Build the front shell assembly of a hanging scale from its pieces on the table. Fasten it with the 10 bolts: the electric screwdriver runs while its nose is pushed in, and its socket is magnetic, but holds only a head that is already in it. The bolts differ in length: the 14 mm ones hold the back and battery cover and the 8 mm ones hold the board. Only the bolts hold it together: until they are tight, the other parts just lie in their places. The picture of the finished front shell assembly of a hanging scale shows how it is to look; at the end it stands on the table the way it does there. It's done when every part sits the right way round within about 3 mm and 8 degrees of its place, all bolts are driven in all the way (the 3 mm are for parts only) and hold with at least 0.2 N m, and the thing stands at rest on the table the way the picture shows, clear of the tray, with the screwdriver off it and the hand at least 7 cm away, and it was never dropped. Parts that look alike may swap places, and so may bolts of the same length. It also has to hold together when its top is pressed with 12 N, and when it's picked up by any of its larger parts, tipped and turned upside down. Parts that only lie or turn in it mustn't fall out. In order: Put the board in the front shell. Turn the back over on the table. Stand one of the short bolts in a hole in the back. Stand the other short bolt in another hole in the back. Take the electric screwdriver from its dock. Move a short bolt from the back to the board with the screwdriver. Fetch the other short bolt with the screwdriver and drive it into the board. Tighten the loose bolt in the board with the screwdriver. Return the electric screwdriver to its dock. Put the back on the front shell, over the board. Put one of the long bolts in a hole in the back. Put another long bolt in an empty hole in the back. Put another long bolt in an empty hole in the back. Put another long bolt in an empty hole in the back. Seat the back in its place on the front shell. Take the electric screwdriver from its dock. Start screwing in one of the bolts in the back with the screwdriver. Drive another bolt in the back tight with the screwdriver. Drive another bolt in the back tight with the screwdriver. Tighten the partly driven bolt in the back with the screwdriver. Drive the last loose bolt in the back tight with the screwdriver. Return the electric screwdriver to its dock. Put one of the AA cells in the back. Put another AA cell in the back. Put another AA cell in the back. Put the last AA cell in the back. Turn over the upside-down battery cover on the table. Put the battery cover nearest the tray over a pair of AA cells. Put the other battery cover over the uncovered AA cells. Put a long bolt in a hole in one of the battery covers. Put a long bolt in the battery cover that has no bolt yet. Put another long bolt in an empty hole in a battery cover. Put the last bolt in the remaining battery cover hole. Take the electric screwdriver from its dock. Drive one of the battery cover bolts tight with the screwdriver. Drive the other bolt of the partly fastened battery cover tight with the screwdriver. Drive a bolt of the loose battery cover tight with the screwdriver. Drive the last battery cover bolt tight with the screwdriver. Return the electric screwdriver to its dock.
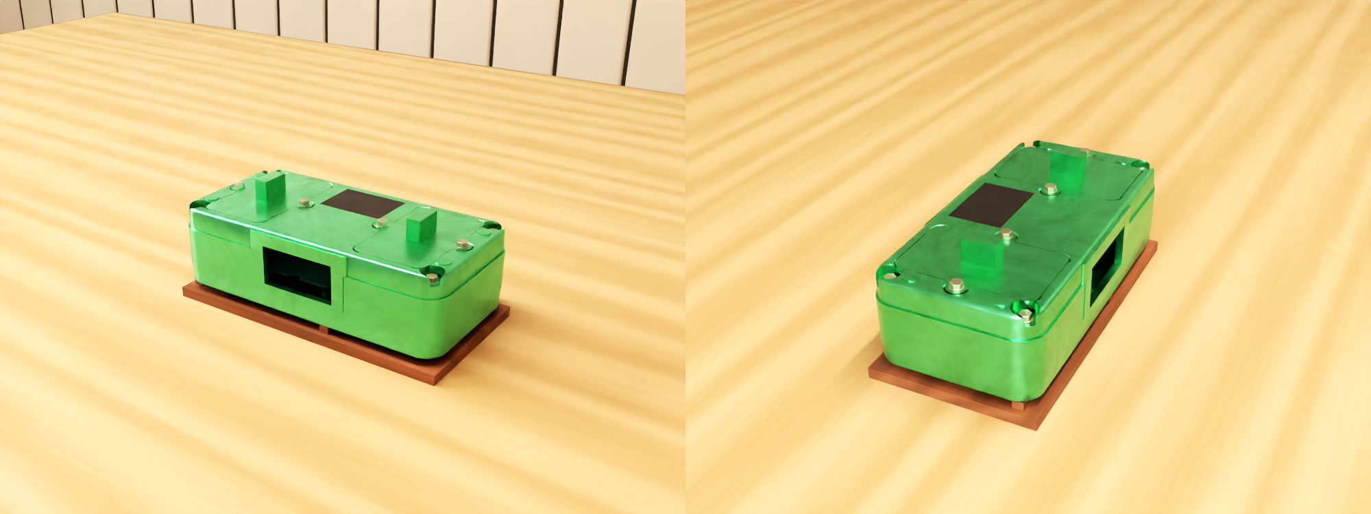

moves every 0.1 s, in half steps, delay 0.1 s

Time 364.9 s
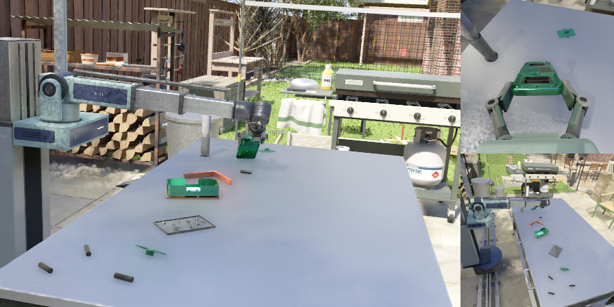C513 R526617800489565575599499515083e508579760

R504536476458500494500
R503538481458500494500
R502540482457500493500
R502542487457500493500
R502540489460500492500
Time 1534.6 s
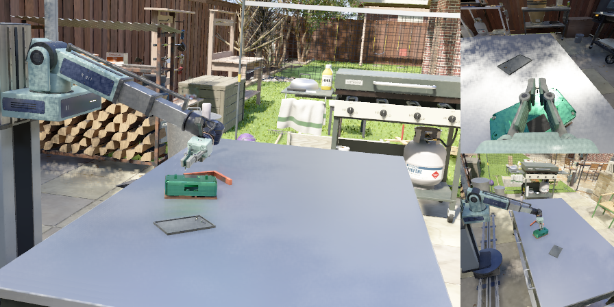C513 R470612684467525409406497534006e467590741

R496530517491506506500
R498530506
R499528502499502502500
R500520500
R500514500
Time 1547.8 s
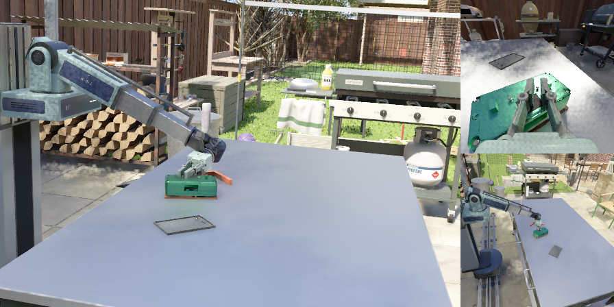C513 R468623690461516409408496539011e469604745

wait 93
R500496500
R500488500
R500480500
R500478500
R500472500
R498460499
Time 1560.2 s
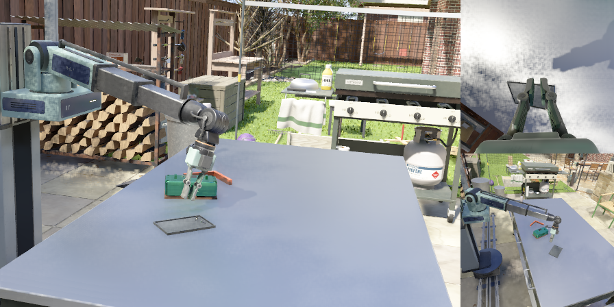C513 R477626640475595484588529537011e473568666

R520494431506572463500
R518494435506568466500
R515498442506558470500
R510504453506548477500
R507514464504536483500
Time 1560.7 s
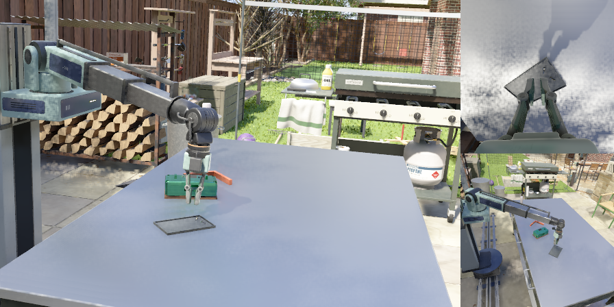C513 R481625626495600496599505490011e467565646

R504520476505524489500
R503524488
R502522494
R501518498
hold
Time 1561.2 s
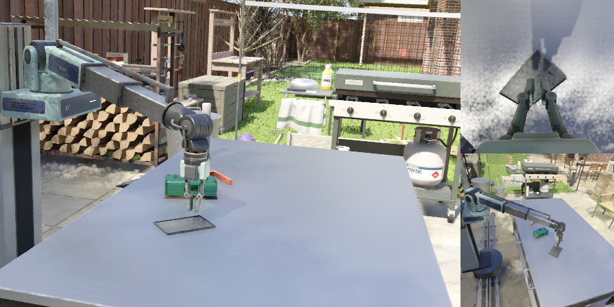C513 R482629622501600499597499477011e464568640

R500506500
hold
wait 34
R500500500500502500500
R501502503498504499500
R502504508498510499500
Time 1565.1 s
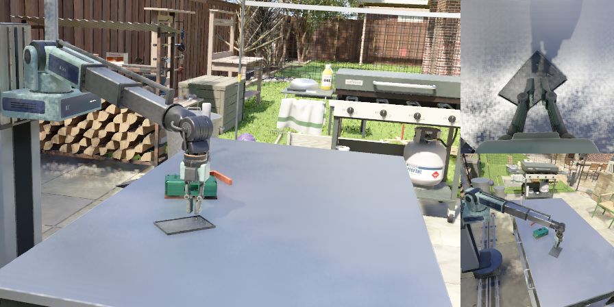C513 R482630622501600499597499477011e464569640

R505508518500516500500
R504512522500520500500
R504514522500520500500
R505516518501516498500
R504520512501510498500
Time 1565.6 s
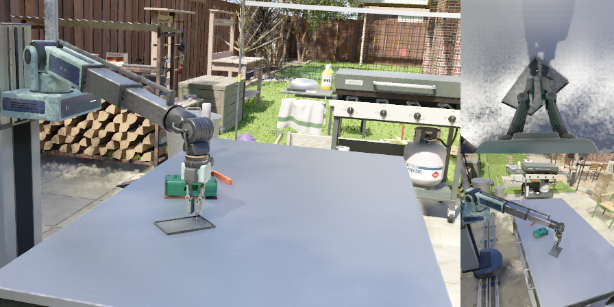C513 R482632625501600499594499466011e464571643

R503522507500506500500
R501522503
R501520503
R500516500
R500512500
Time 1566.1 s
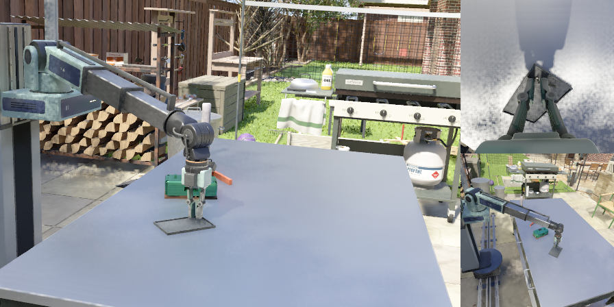C513 R483636627501600499592499462011e465575644

R500506500
hold
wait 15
R500502500500500500489
hold
hold
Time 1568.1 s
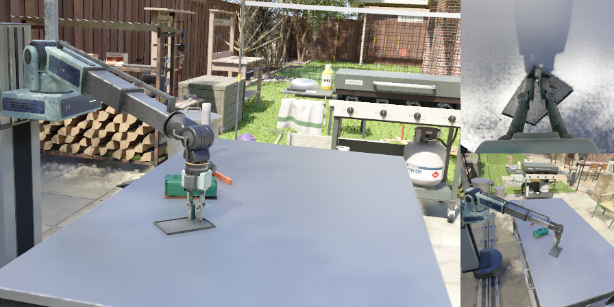C513 R483637627501600499592499462010e465576644

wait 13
R501500498
R499496497
R496496488
R490496479
R488498475
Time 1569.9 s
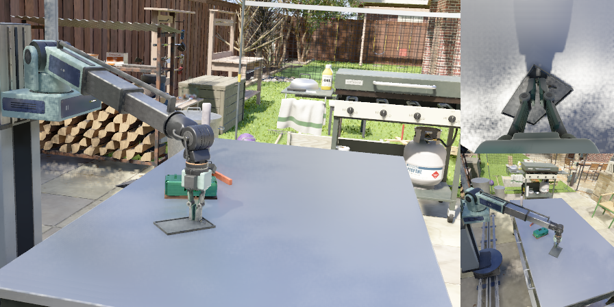C513 R482637627501600499592499462006e465575644

R488500478
R493502486
R496504492500500500514
R499504497500500500505
hold
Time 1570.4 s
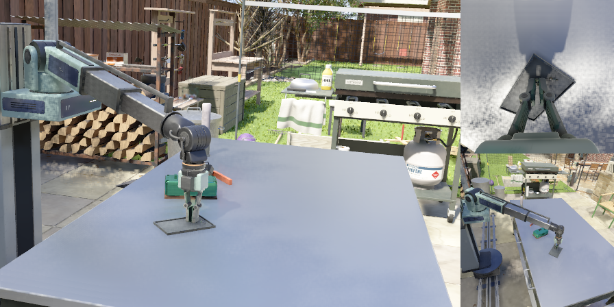C513 R481637623501600499592499462006e463575640

hold
hold
R501500506
R504500512
R508500517
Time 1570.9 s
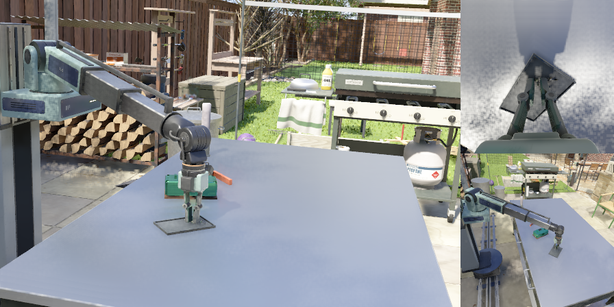C513 R481637623501600499592499462011e463576640

R508500520
R507500514
R505500511
R503500507
R502502504
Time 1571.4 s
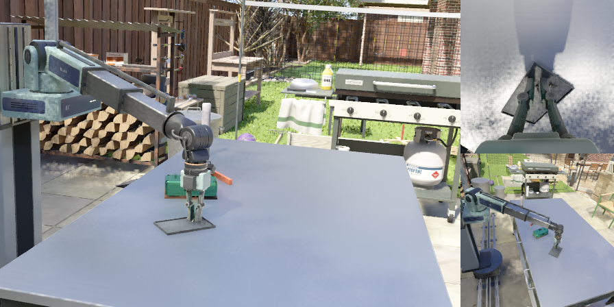C513 R482637626501600499592499462011e464575643

hold
hold
R500502500
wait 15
R500502500500498500500
R501502503500490500500
R501500506500482500500
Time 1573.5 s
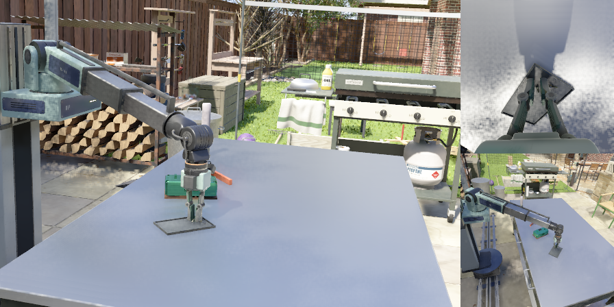C513 R482637626501600499593499462011e464576644

R501502506500482500500
hold
hold
hold
hold
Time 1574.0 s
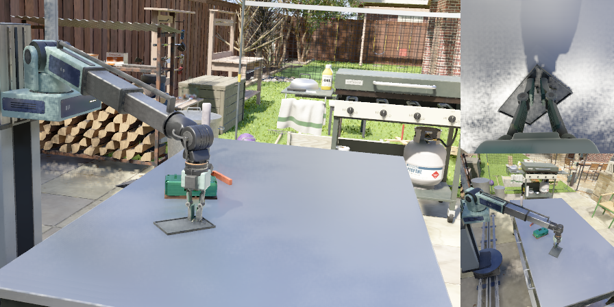C513 R482637627501600499596499471011e465576644

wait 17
R500502500500508500500
R500500500500518500500
R501500498500526500500
R501500498500528500500
R504500498500530500500
R503502499500530500500
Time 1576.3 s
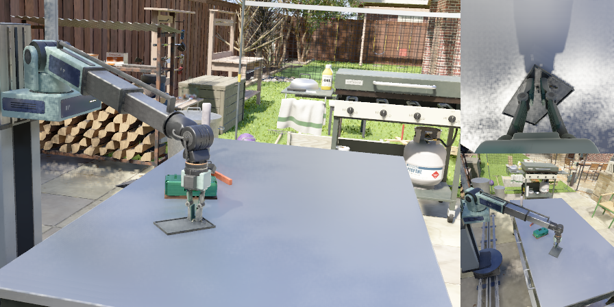C513 R482637627501600499591499459011e465576644

R503502499500530500500
R501502498500528500500
R501502498500522500500
hold
hold
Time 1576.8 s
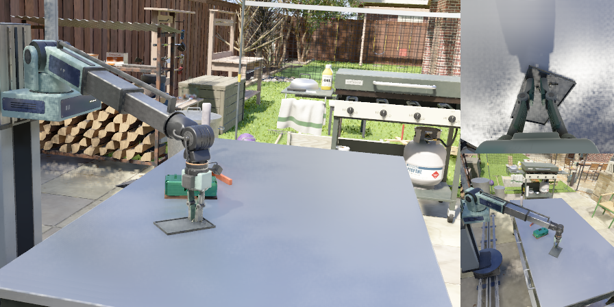C513 R483637627501600499581499442011e465576644

hold
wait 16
R500502500498500499489
hold
hold
hold
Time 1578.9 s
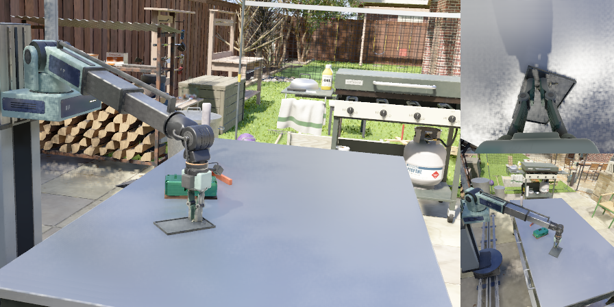C513 R483637627501600499580498440006e465576644

hold
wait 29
R500496500
R500486500
R501470503503500499500
R498456506505502496500
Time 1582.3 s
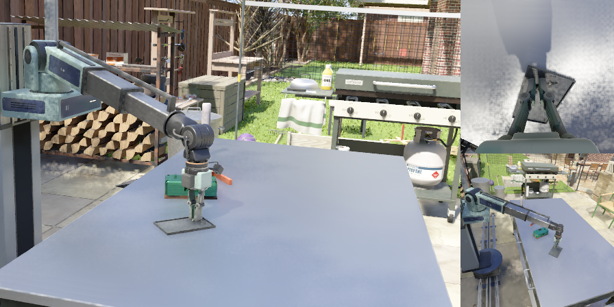C513 R483636627501600498580498440006e465575644

R492452519511504491500
R484452535518508483500
R471456558530512474500
R461458575538516465500
R455458592545518458500
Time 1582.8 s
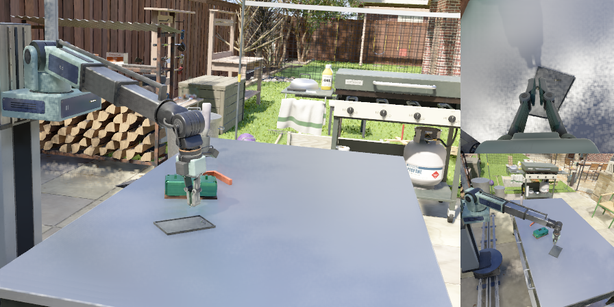C513 R480627633512599510577498436006e458567645

R451458602550520451500
R448462605550522447500
R448464605550522444500
R448466605546522442500
R448466605546524439500
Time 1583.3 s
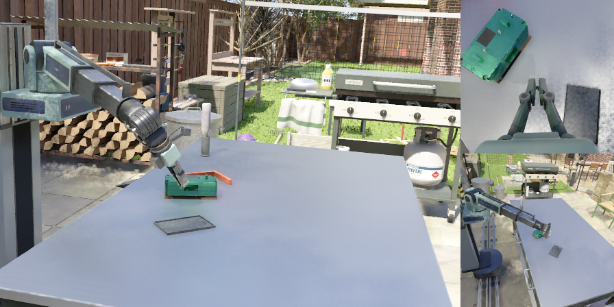C513 R469618654548580537565497424006e430568651

R448470605544524438500
R449472603540522438500
R452476596535520441500
R456482586530518445500
R464494567523516455500
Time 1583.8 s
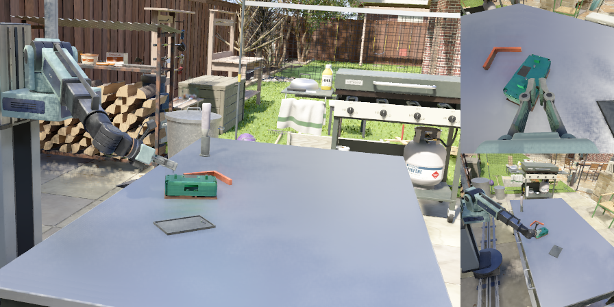C513 R458613675581539545550496414006e402581667

R473506551518512466500
R482518531513508477500
R489528519
R496532509
R498530503501500498500
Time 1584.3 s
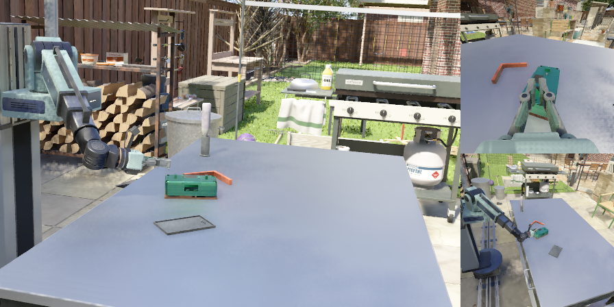C513 R453615684589516542543496410006e391594679

R500522500
R500516500
R500508500
hold
hold
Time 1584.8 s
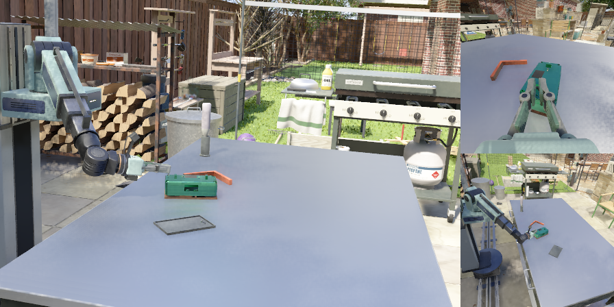C513 R453619684589516542543496410006e391599679

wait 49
R500502500
R499506502508500503500
R499508502514500507500
R499508502514500507500
hold
R500504500
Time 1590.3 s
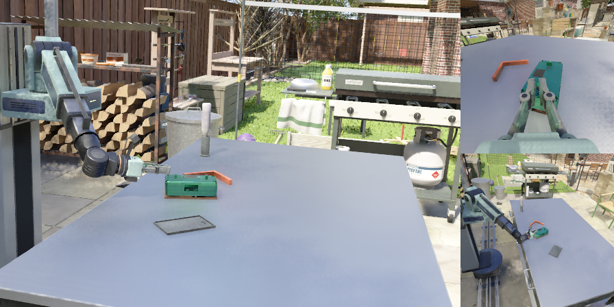C513 R453620685589516543543503410006e391599679

R500504500502500501500
hold
R500504500
hold
R500504500
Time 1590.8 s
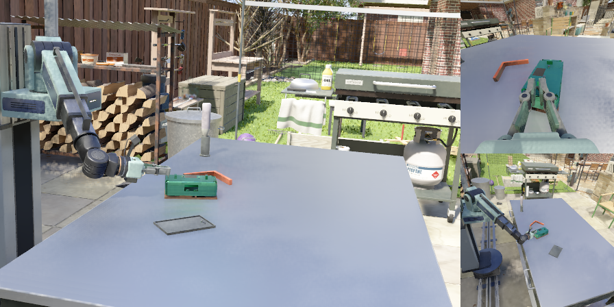C513 R453621685589516543543505410006e391600679

R500504500
R500504500
R500504500
R500506500
R500500500
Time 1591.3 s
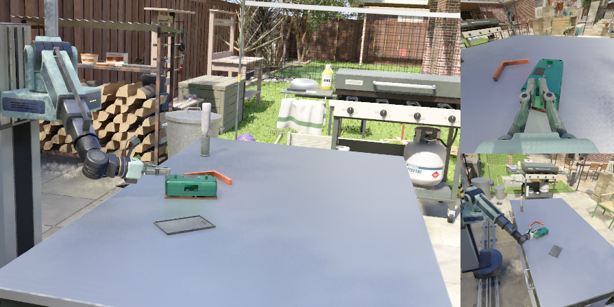C513 R453621685589516543543505410006e391601679

hold
hold
hold
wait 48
R501496498
R503496499
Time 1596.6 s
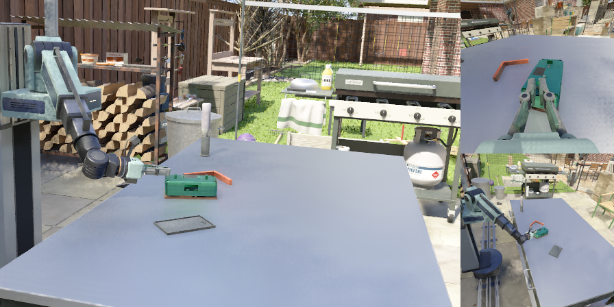C513 R453621685589516543543505410006e391600679

R503496502
R503500502
R503502502
R502504501
R500504500
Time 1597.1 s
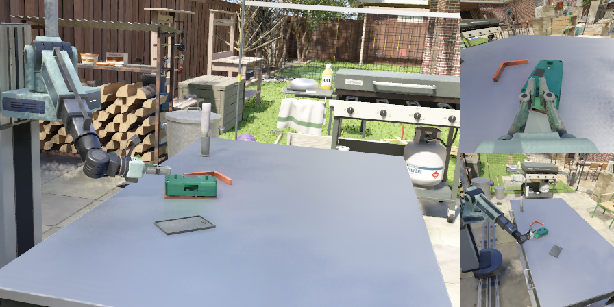C513 R453621685589516543543505410006e392600679

R500504500
R498504499
hold
R498506499
R500500500
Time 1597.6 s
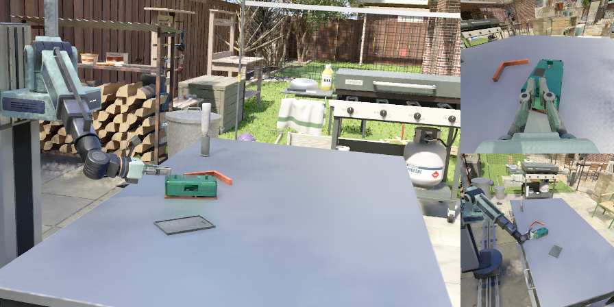C513 R453621685589516543543505410006e392601679

hold
hold
hold
hold
hold
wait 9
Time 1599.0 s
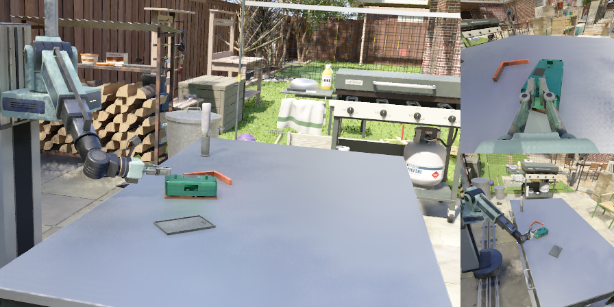C513 R453621685589516543543505410006e392600679

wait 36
R498496499
R498492499
R498488499
hold
R498496499
hold
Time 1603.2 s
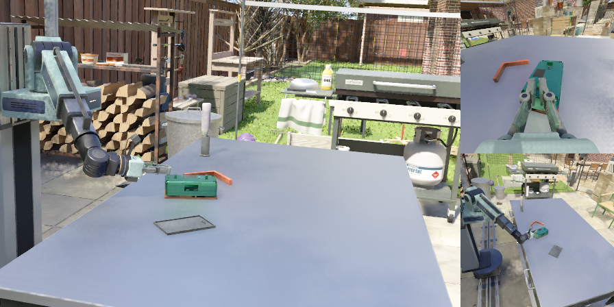C513 R453620685589516543543505410006e391599679

R500502500
R500504500
hold
R500504500
R500504500
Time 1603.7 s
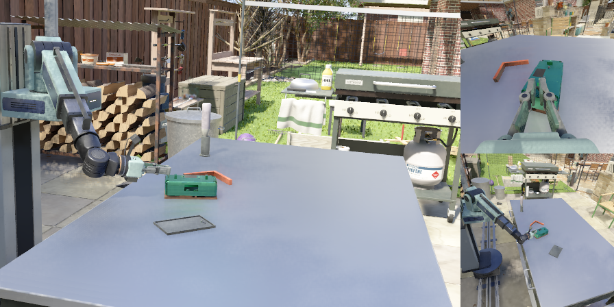C513 R453620685589516543543505410006e391600679

hold
R500504500
hold
R500504500
R500504500
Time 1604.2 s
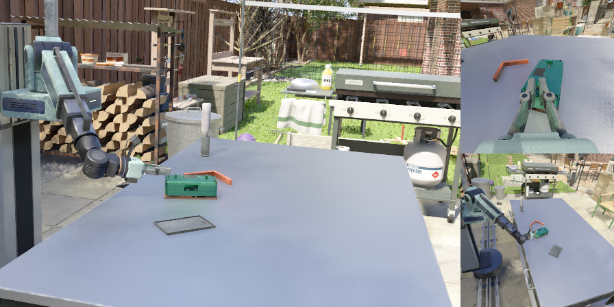C513 R453621685589516543543505410006e391600679

R500504500
R500504500
R500506500
hold
R500500500
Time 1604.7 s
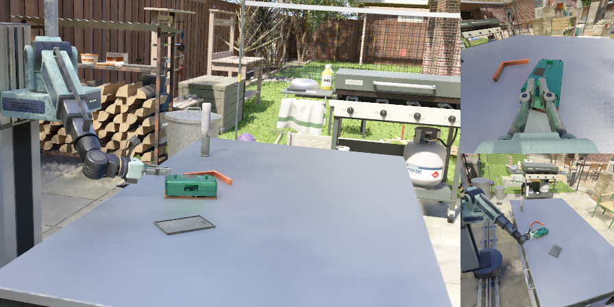C513 R453621685589516543543504410006e391601679

hold
hold
hold
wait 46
R500496500
R500494500
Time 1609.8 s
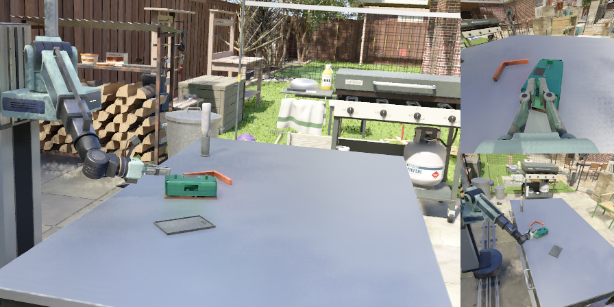C513 R453621685589516543543505410006e391600679

R502494497
R503496495
R502500494
R501502496
hold
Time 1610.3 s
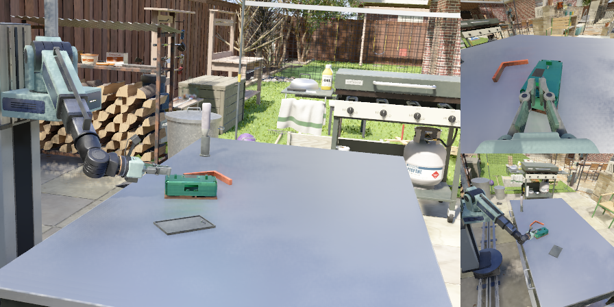C513 R453620684589516543543505410006e392600678

R501504498
R500504500
R500504500
R500504500
R500504500
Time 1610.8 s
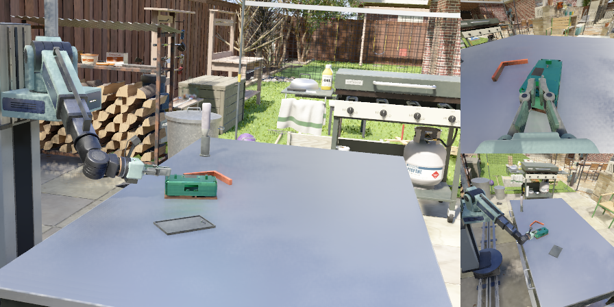C513 R453621684589516543543505410006e392600678

hold
R502506501
R500500500
hold
hold
hold
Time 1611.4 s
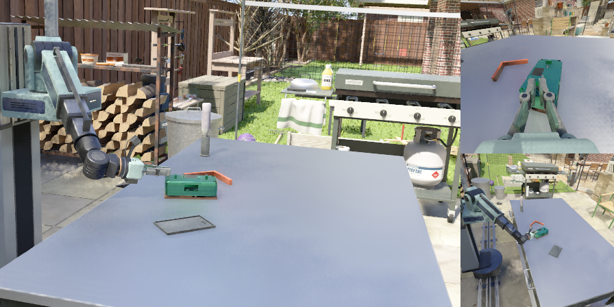C513 R453621684589516543543505410006e392601678

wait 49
R502498501
hold
R502496501
hold
R500500500
R500502500
